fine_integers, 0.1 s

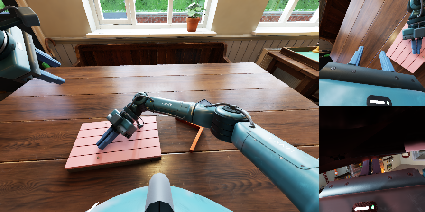R 352 201 54, -66 65 -38, -71 -71 0, 6. L 452 298 278, 63 -11 -77, -74 -38 -56, 48. Base. Head 0 42. Camera 113 0 449, 74 0 -67, 0 -100 0
35202,20146,5447,-21312,8832,14310,609,45196,29832,27755,-22178,15516,-8942,4825,0,0,0,3,7323

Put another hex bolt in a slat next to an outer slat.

35202,20147,5248,-21319,8831,14305,35,45196,29834,27738,-22177,15519,-8942,4825,-5,10,1,1,7350
